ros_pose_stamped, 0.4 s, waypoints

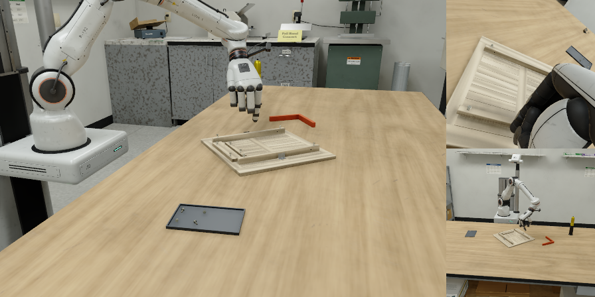R 601 299 834, 7 8 -99, 41 -91 -5, 0, tips 30 63 114, 25 68 176, 9 62 106, -14 57 94, -31 55 84. Base. Camera 858 -901 1167, -28 90 -34, 96 29 -1
pose: {position: {x: 0.6008, y: 0.2992, z: 0.8342}, orientation: {x: -0.976, y: -0.210, z: -0.043, w: 0.034}}
gripper: {position: 0.0000}
thumb: {thumb_x: 0.0299, thumb_y: 0.0628, thumb_z: 0.1138}
index: {index_x: 0.0245, index_y: 0.0679, index_z: 0.1765}
middle: {middle_x: 0.0089, middle_y: 0.0617, middle_z: 0.1057}
ring: {ring_x: -0.0142, ring_y: 0.0572, ring_z: 0.0940}
little: {little_x: -0.0312, little_y: 0.0555, little_z: 0.0843}
base: {forward: 0.0000, left: 0.0000, turn_left: 0.000}

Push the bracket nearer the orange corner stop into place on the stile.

pose: {position: {x: 0.5911, y: 0.2957, z: 0.8292}, orientation: {x: -0.940, y: -0.335, z: -0.064, w: -0.027}}
gripper: {position: 0.0003}
thumb: {thumb_x: 0.0299, thumb_y: 0.0629, thumb_z: 0.1138}
index: {index_x: 0.0245, index_y: 0.0679, index_z: 0.1767}
middle: {middle_x: 0.0089, middle_y: 0.0617, middle_z: 0.1058}
little: {little_x: -0.0311, little_y: 0.0554, little_z: 0.0843}
base: {forward: 0.0001, left: -0.0001, turn_left: 0.000}
